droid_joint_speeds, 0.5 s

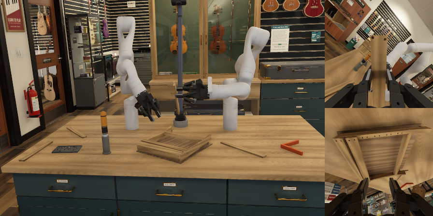R joints 19 17 9 122 -52 41 -96, 420 -105 189, 11 51 -85, -83 52 21, 48. L joints -21 44 -27 108 -79 75 103, 493 44 333, 0 -100 0, -70 0 71, 31. Camera 2002 176 633, -96 -14 -24, -14 99 -4

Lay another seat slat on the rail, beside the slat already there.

[-0.45, 0.23, -0.15, 0.15, -0.65, 0.53, 0.77, 0.44, 0.00, 0.00, 0.00, 0.00, 0.00, 0.00, 0.00, 0.74]
